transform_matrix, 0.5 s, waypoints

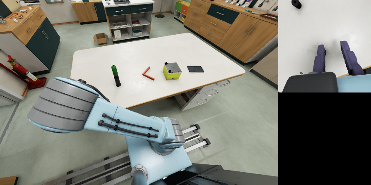R 437 354 822, 54 -13 -83, -25 -97 -1, 30. Base. Camera 9 163 1407, 55 -17 -81, -30 -95 0
matrix: 0.808 -0.246 0.535 0.437 -0.209 -0.969 -0.130 0.354 0.551 -0.007 -0.835 0.822; gripper: 0.030
base: 0.000 0.000 0.000

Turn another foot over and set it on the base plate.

matrix: 0.810 -0.227 0.541 0.425 -0.192 -0.974 -0.122 0.385 0.555 -0.005 -0.832 0.798
